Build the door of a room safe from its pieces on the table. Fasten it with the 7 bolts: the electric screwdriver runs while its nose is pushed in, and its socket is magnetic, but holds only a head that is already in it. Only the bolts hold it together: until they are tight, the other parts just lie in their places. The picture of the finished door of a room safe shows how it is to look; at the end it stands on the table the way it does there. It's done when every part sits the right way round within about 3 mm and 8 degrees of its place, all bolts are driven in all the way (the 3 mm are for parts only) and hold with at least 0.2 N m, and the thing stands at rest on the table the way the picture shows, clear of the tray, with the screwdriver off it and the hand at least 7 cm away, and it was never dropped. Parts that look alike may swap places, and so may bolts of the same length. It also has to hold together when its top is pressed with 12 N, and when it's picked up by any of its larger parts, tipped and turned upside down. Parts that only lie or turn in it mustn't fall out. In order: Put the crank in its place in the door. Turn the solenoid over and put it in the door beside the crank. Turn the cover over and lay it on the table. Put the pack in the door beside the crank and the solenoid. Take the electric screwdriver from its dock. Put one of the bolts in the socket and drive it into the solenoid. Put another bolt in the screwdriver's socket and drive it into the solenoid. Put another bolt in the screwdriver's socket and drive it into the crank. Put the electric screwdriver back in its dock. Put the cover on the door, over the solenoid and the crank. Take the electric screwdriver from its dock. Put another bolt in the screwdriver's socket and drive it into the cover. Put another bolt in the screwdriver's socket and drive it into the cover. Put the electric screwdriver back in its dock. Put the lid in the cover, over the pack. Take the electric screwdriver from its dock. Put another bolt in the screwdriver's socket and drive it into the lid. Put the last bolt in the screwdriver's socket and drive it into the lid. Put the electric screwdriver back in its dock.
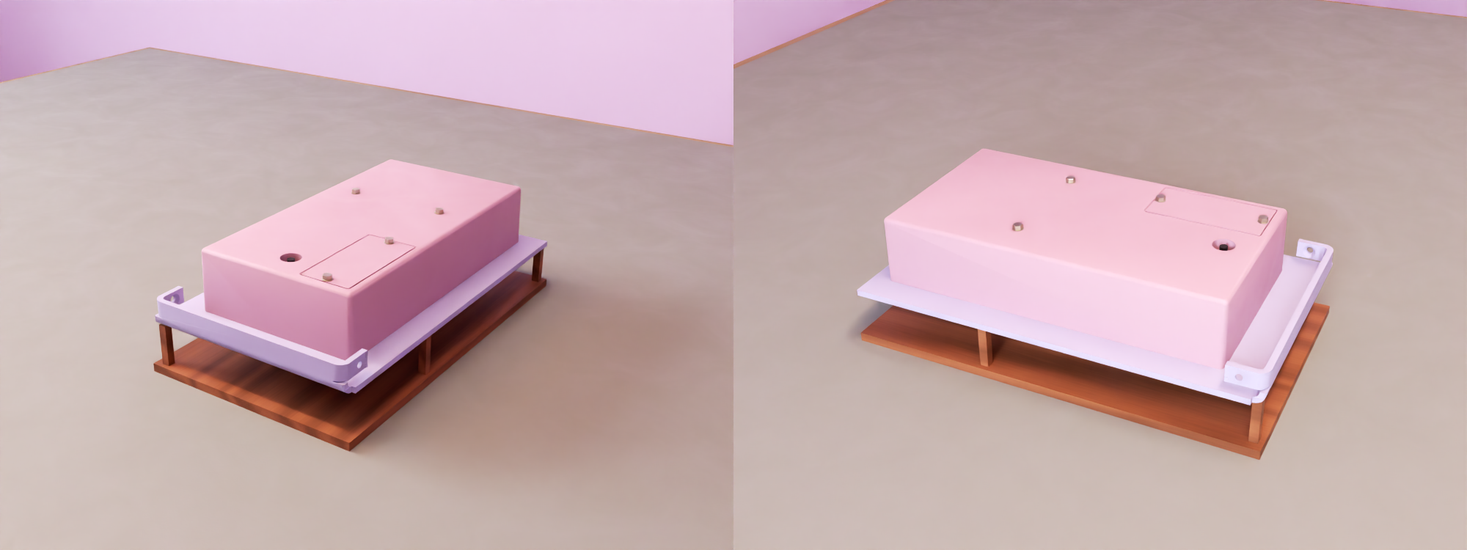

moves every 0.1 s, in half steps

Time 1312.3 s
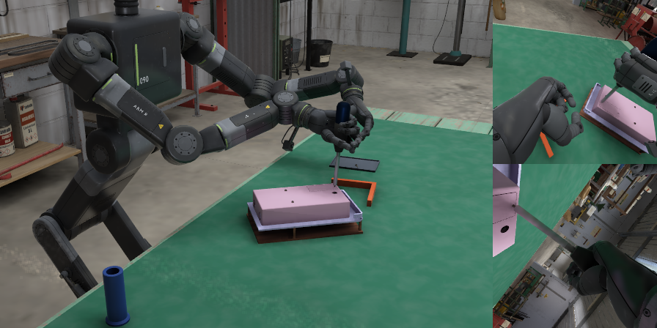C521 R562622597528510405595514529000t516543622i523552625m507551623r490537575l477536572e458621604 L571633648448562441419485556002t517466606i518440608m507457574r490460566l479461559e511620725

hold
R493498498
R486498500
R486498500
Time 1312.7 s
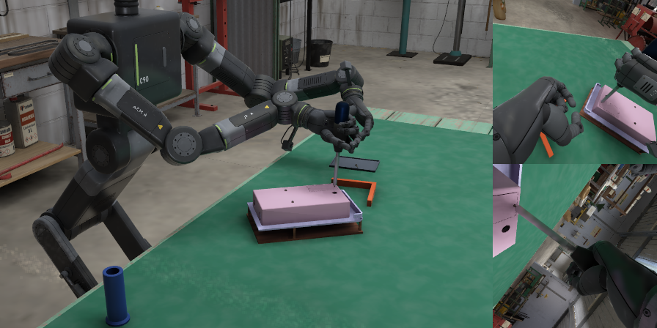C521 R561622597528510405595514529000t516543622i523552625m507551623r490537575l477536572e457622604 L571633648448562441419485556002t517466606i518440608m507457574r490460566l479461559e511620725

R492498500
R500498503
R506498506i499495498
R504498507
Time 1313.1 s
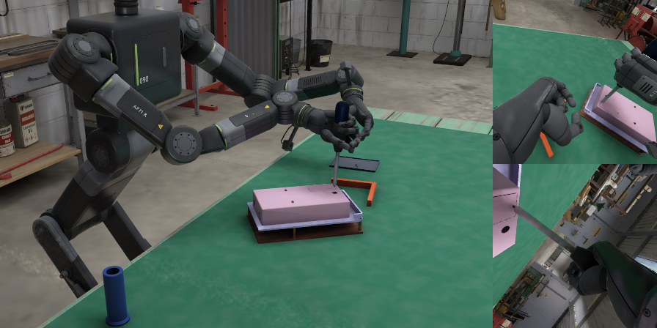C521 R562622598528510404595514529000t516543622i523552625m507551623r490537575l477536572e458622604 L571633648448562441419485556002t517466606i518440608m507457574r490460566l479461559e511620725

R501496504
R497496497
R496496490
R495496489
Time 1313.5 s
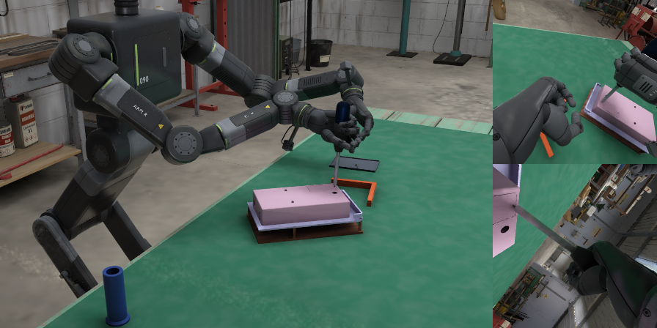C521 R562622597528510405595514529000t516543622i523552625m507551623r490537575l477536572e458622604 L571633648448562441419485556002t517466606i518440608m507457574r490460566l479461559e511620725

hold
R493496501
R490496507
R491496508
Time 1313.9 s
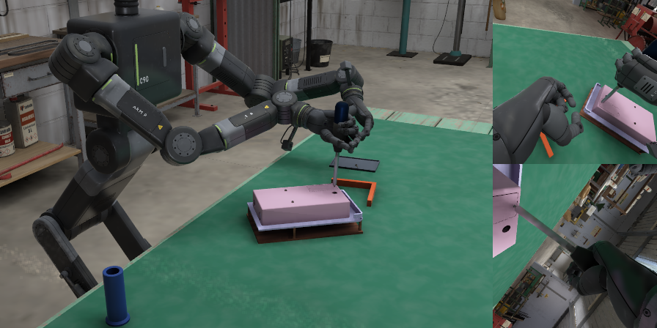C521 R561622598528510404595514529000t516543622i523552625m507551623r490537575l477536572e457622604 L571633648448562441419485556002t517466606i518440608m507457574r490460566l479461559e511620725

hold
R499498499
R500498497
R500498497
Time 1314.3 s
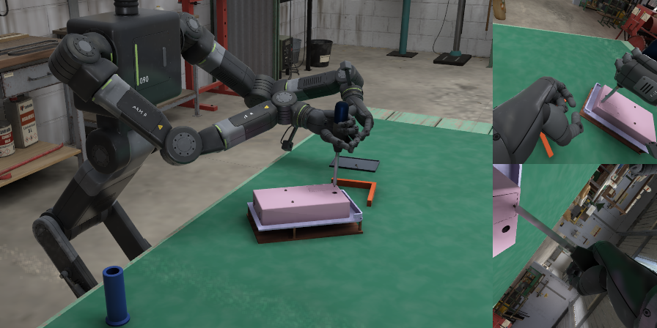C521 R562622598528510404595513529000t516543622i523552625m507551623r490537575l477536572e457622604 L571633648448562441419485556002t517466606i518440608m507457574r490460566l479461559e511620725

hold
hold
R497496500
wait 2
R497498500
R499502499
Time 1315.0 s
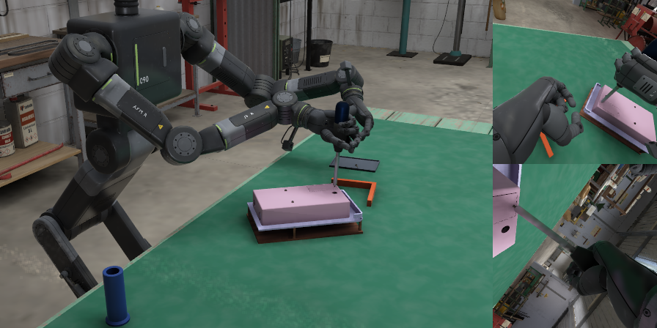C521 R562622598528510404595514529000t516543622i523552625m507551623r490537575l477536572e457622604 L571633648448562441419485556002t517466606i518440608m507457574r490460566l479461559e511620725

R499504499
hold
R499506499
hold
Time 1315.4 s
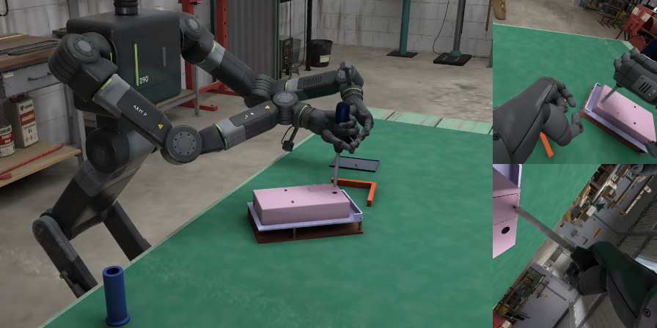C521 R562622598528510405595514529000t516543622i523552625m507551623r490537575l477536572e458622604 L571633648448562441419485556002t517466606i518440608m507457574r490460566l479461559e511620725

hold
R496504498
hold
R496506498
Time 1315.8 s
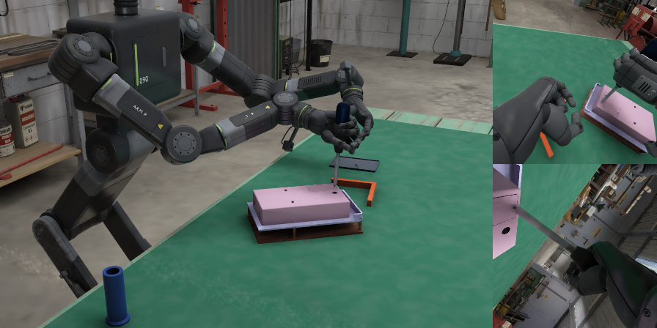C521 R562623598528511405595514529000t516543622i523552625m507551623r490537575l477536572e458622604 L571633648448562441419485556002t517466606i518440608m507457574r490460566l479461559e511620725

hold
hold
R496506498
hold
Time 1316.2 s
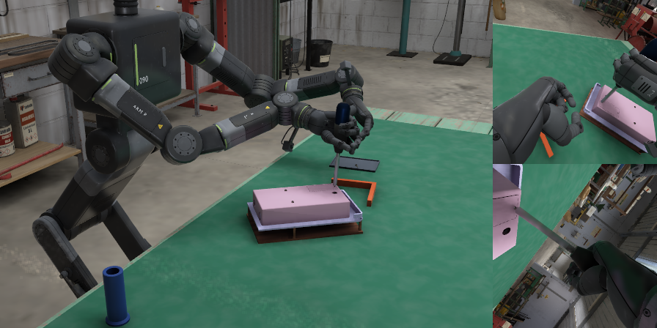C521 R562623598528511405595514530000t516543622i523552625m507551623r490537575l477536572e458622604 L571633648448562441419485556002t517466606i518440608m507457574r490460566l479461559e511620725

hold
R497506497
hold
hold
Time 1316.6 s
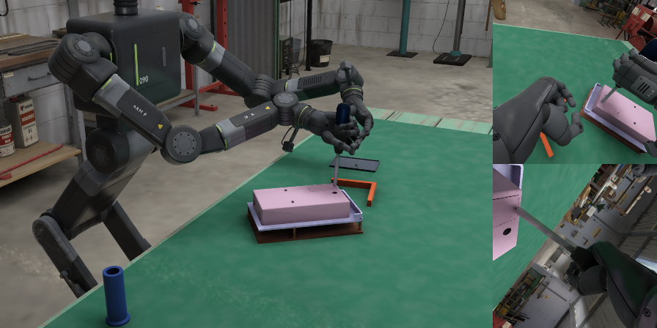C521 R562623597528511405595514530000t516543622i523552625m507551623r490537575l477536572e458622604 L571633648448562441419485556002t517466606i518440608m507457574r490460566l479461559e511620725

R496506498t501506498
hold
hold
hold
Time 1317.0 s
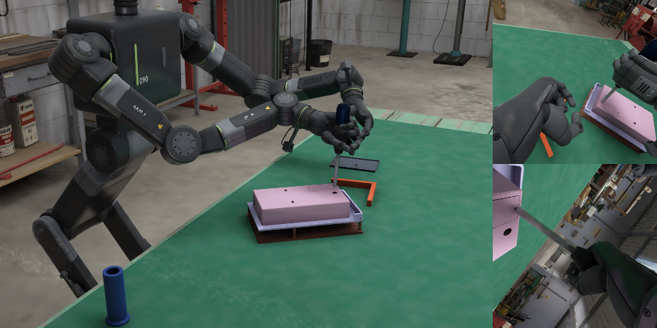C521 R562623597528511405595514530000t516543622i523552625m507551623r490537575l477536572e458622604 L571633648448562441419485556002t517466606i518440608m507457574r490460566l479461559e511620725

hold
hold
R496506498
hold
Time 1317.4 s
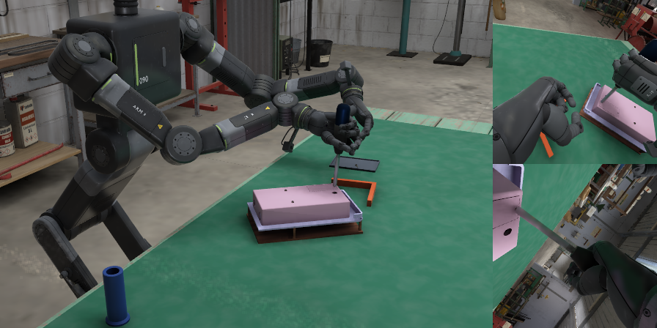C521 R562623598528511405595514530000t516543622i523552625m507551623r490537575l477536572e458622604 L571633648448562441419485556002t517466606i518440608m507457574r490460566l479461559e511620725

hold
hold
R496506498
hold
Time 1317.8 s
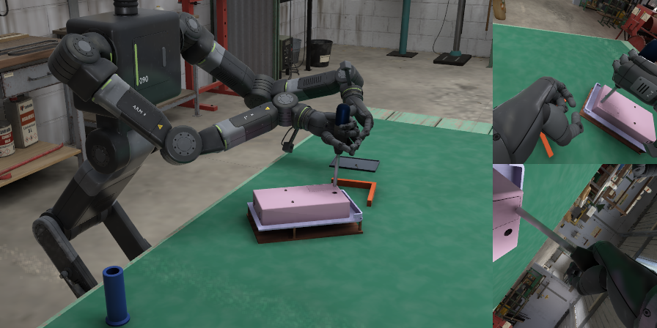C521 R562624598528511405595514530000t516543622i523552625m507551623r490537575l477536572e457622604 L571633648448562441419485556002t517466606i518440608m507457574r490460566l479461559e511620725

hold
hold
R496506498
hold
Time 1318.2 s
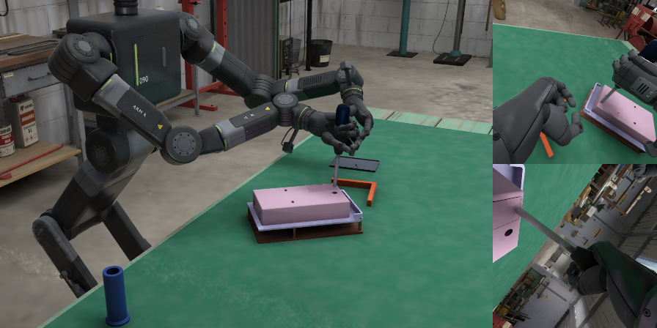C521 R562624598528511405595514530000t516543622i523552625m507551623r490537575l477536572e457622604 L571633648448562441419485556002t517466606i518440608m507457574r490460566l479461559e511620725

hold
hold
R497506497
hold
